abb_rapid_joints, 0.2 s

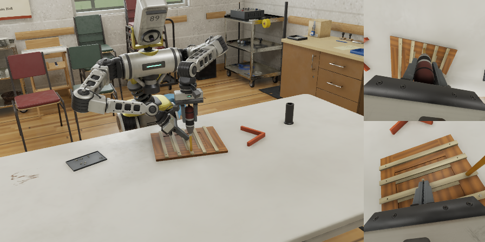R joints 79 36 -104 116 -124 33 24, 401 33 32, 25 67 -70, 94 -34 1, 2. L joints 111 5 -112 67 -63 82 40, 509 8 167, 0 0 -100, -26 -97 0, 36. Torso joints 312. Base. Camera 1744 -518 734, -85 34 -39, 39 92 -5
T_ROB_R: MoveAbsJ [79.4,35.7,-103.9,115.7,-124.3,32.6,23.6], vmax, fine, tool0;
T_ROB_R: g_MoveTo 1.7;
T_ROB_L: MoveAbsJ [111.2,5.5,-111.5,66.6,-62.7,81.9,40.2], vmax, fine, tool0;
T_ROB_L: g_MoveTo 36.1;
Set_torso [311.7];
Set_base [0.0,0.0,0.0];

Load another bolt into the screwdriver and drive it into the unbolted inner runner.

T_ROB_R: MoveAbsJ [79.3,35.6,-104.1,115.4,-124.1,33.0,23.8], vmax, fine, tool0;
T_ROB_R: g_MoveTo 0.0;
T_ROB_L: MoveAbsJ [111.6,5.6,-111.2,66.5,-62.4,82.4,40.0], vmax, fine, tool0;
T_ROB_L: g_MoveTo 0.0;
Set_base [-0.1,0.0,0.0];
